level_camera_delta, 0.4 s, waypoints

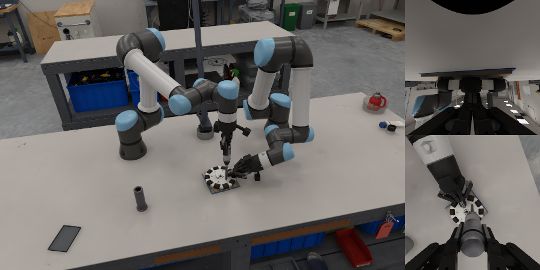R 77 740 992, 0 100 1, -32 0 -95, 33. L 104 912 1026, -90 43 1, -1 0 -100, 0. Camera 958, -2 56 83, 100 4 0

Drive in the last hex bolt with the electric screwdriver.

R500506500500500500467 L502505501500500498500
